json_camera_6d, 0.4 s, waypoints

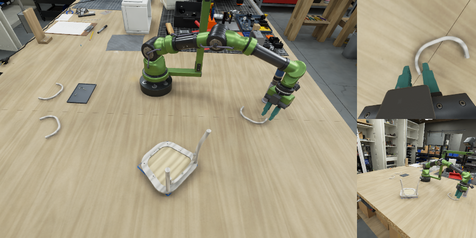R 398 -19 862, -17 74 65, -65 -58 50, 26. Camera 656, 3 -68 -73
{"arm": {"position": [0.398, -0.019, 0.862], "rotation": [-0.744, 0.334, -0.579, -0.647, -0.579, 0.497], "gripper": 0.026}}

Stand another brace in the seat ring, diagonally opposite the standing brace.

{"arm": {"position": [0.397, 0.005, 0.886], "rotation": [-0.749, 0.329, -0.575, -0.640, -0.582, 0.501], "gripper": 0.026}}
